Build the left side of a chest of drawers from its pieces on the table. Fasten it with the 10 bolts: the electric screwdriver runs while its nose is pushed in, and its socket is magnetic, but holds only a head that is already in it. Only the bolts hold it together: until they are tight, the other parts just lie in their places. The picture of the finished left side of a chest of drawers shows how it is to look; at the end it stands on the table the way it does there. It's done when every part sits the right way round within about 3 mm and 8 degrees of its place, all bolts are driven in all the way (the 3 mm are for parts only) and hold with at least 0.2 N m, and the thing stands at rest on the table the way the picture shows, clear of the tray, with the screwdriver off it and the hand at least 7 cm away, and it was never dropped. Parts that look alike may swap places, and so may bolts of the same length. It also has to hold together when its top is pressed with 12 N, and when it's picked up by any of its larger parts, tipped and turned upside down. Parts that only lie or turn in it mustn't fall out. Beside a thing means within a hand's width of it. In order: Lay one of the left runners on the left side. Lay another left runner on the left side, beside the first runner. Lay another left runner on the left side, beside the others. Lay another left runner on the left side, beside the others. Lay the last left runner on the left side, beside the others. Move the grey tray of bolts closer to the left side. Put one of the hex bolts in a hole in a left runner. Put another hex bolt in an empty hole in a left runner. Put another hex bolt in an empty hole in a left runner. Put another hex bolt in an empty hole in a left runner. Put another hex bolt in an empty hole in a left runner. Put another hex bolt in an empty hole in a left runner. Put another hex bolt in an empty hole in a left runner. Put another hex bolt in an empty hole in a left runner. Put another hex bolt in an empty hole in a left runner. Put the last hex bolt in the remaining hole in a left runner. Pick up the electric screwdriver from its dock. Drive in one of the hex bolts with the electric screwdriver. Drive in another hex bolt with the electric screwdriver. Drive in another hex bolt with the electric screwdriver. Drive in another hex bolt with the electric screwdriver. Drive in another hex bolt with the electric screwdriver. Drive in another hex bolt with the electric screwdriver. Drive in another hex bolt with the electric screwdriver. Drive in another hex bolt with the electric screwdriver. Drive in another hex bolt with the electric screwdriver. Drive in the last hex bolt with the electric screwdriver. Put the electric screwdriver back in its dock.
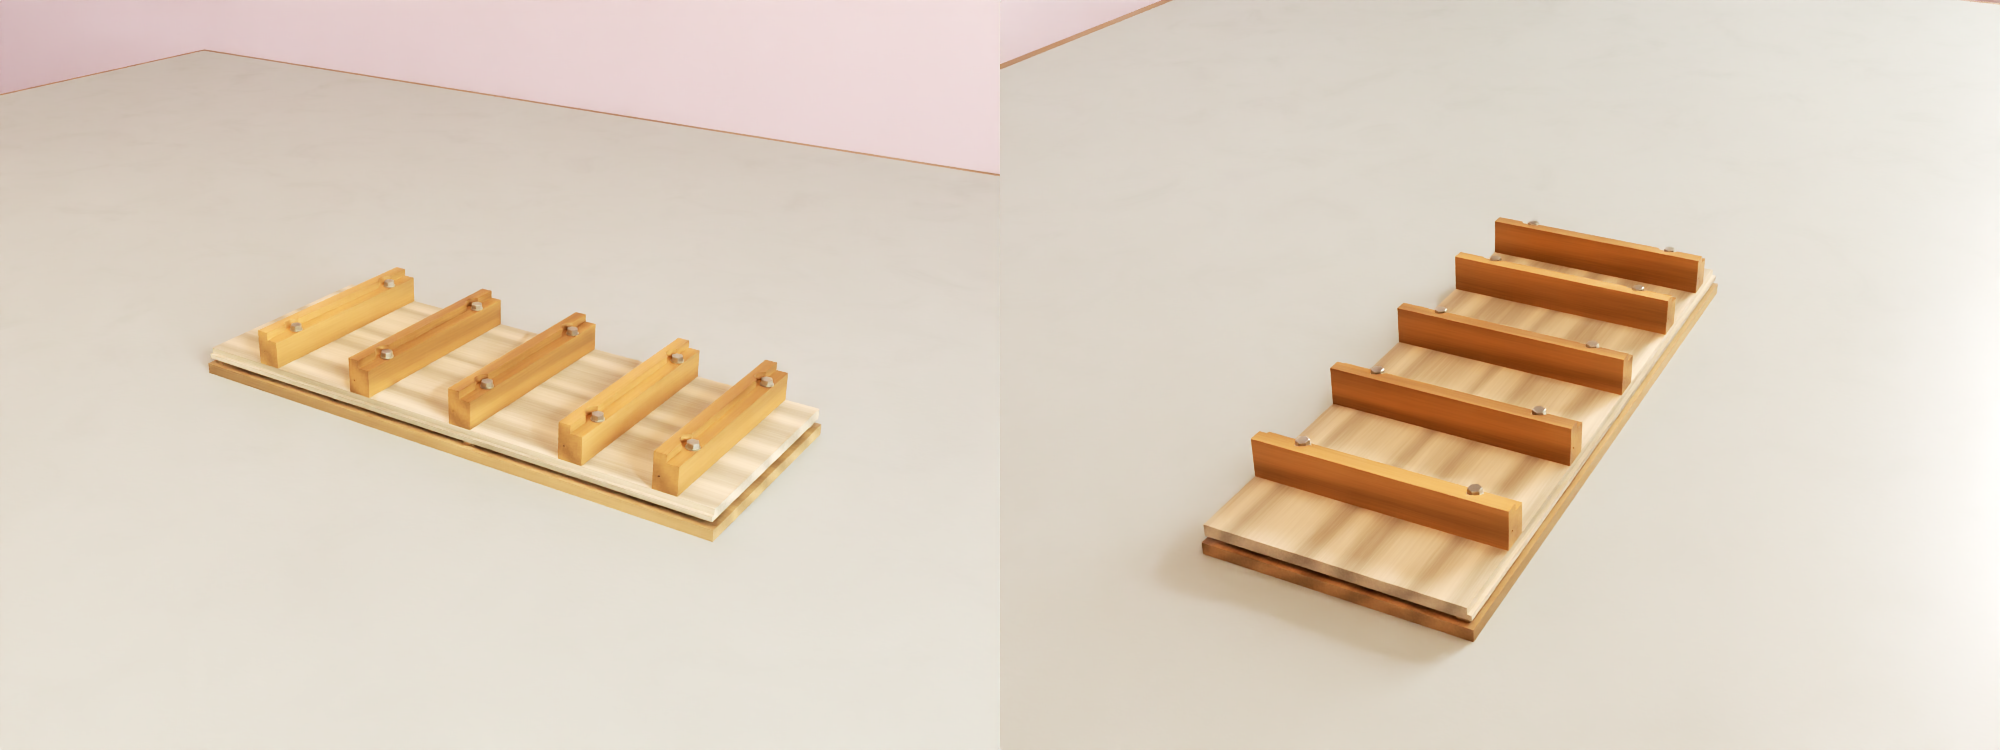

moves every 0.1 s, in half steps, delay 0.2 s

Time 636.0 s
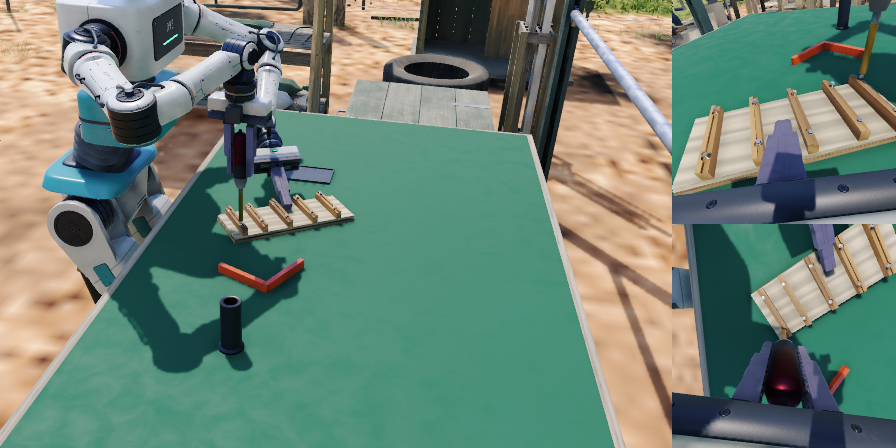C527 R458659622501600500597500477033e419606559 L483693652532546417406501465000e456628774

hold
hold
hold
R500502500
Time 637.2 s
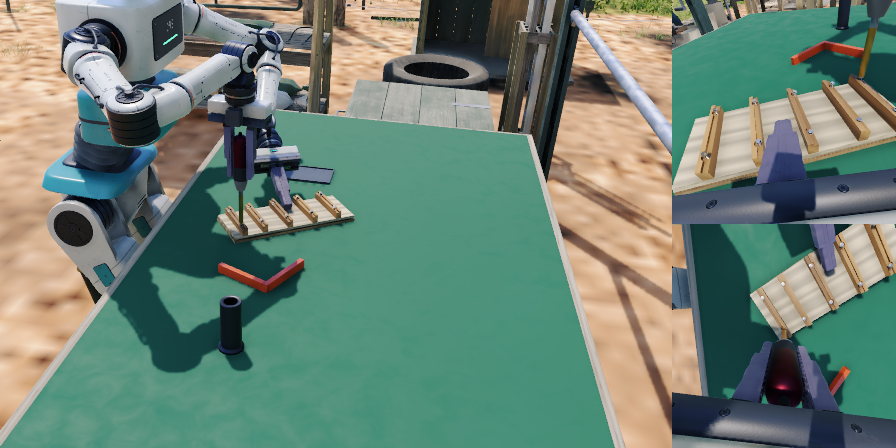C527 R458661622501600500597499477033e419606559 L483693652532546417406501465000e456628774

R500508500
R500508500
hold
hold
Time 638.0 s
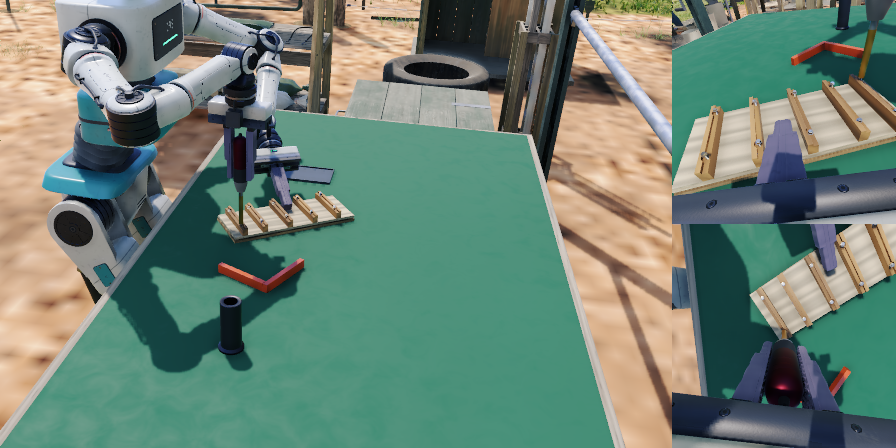C527 R458662622501600501597499477033e418607559 L483693652532546417406501465000e456628774

hold
hold
R500510500
hold
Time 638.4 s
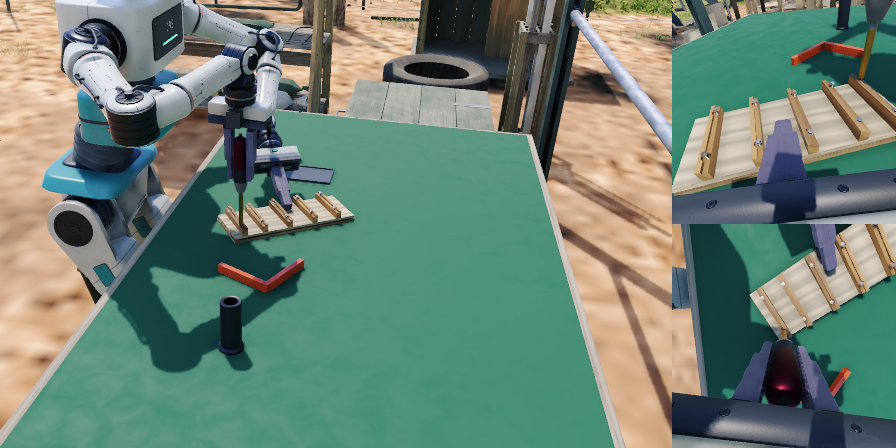C527 R458662622501600501597500477033e418607559 L483693652532546417406501465000e456628774

hold
hold
hold
hold
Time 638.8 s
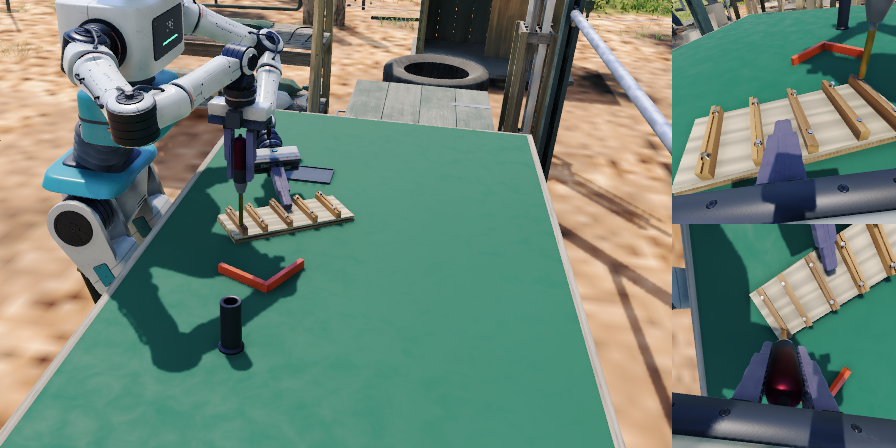C527 R458662622501600500597499477033e418607559 L483693652532546417406501465000e456628774

R501508498
hold
R501510498
hold
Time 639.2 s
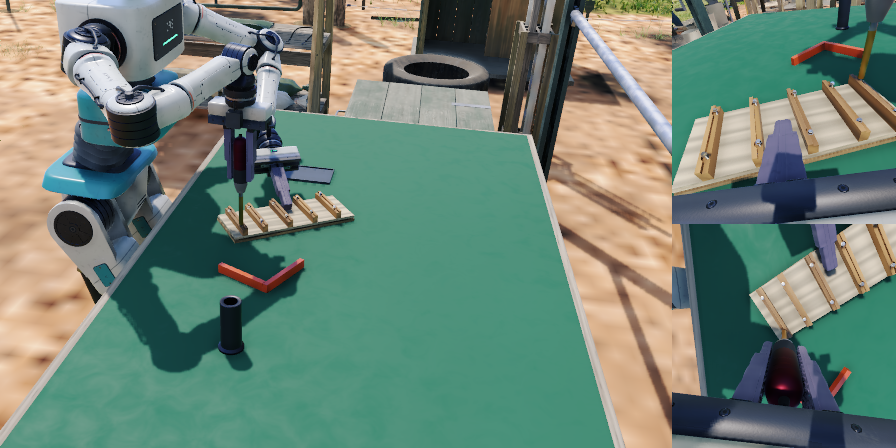C527 R458662622501600500597500477033e418607559 L483693652532546417406501465000e456628774

hold
hold
hold
hold
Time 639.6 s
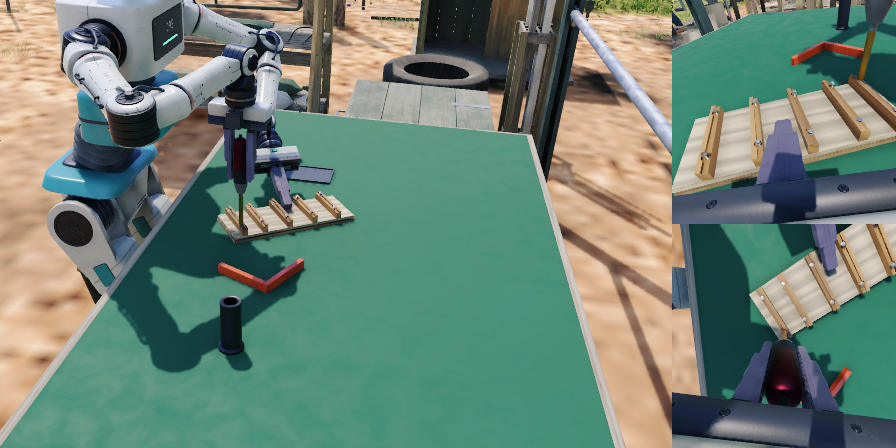C527 R458662622501600501597500477033e418607559 L483693652532546417406501465000e456628774

hold
hold
hold
Re501562513
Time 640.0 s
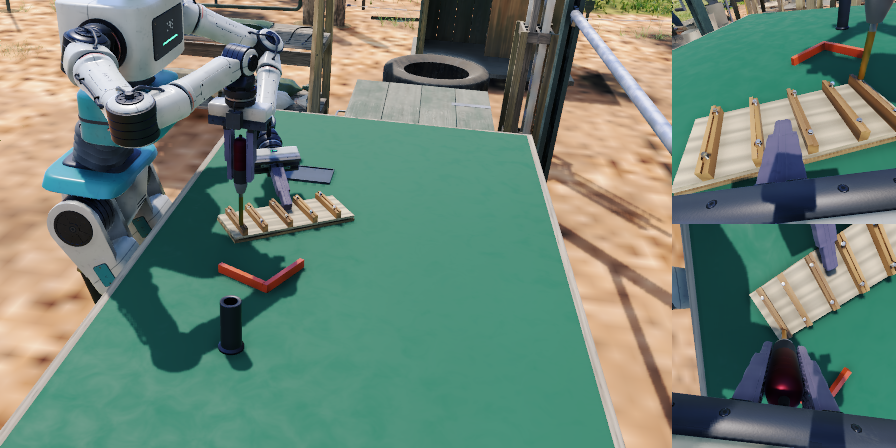C527 R458663622501600501597500477033e418607559 L483693652532546417406501465000e456628774

hold
hold
R501508498
hold
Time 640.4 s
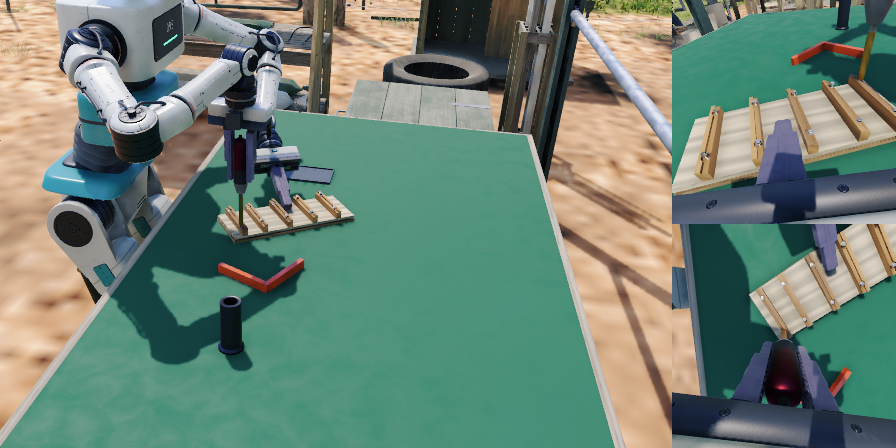C527 R458663622501600501597500477033e419615560 L483693652532546417406501465000e456628774

hold
hold
R500510500
hold
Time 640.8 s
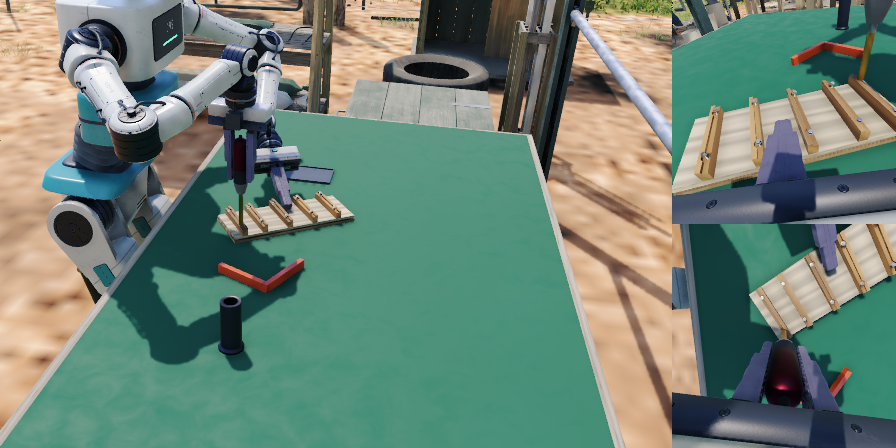C527 R458663622501600501597500477033e419615560 L483693652532546417406501465000e456628774

hold
hold
hold
hold
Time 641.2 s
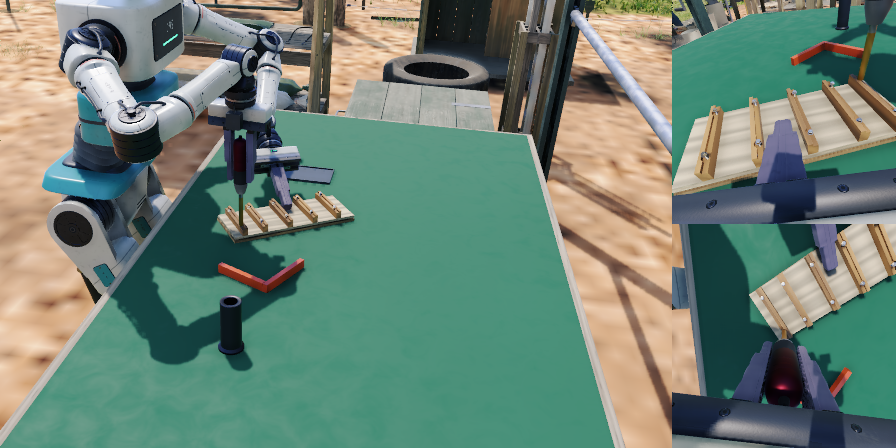C527 R458663622501600500597499477033e419615560 L483693652532546417406501465000e456628774

R501510498
hold
hold
hold
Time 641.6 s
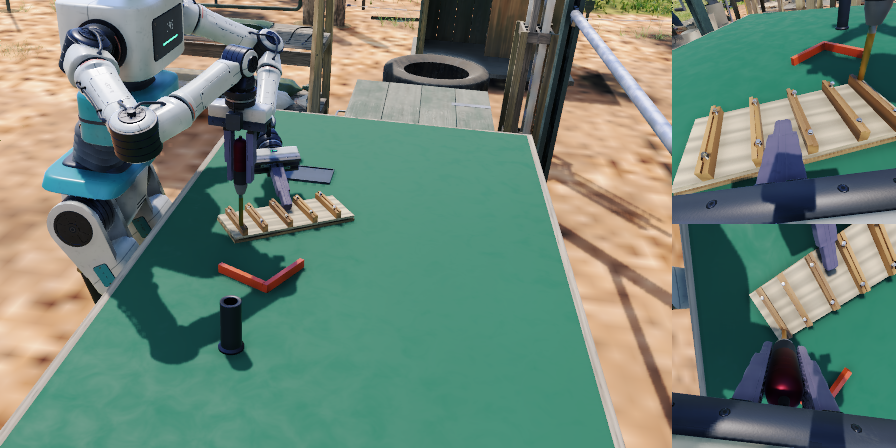C527 R458663622501600501597500477033e419615560 L483693652532546417406501465000e456628774

hold
R500510500
hold
hold
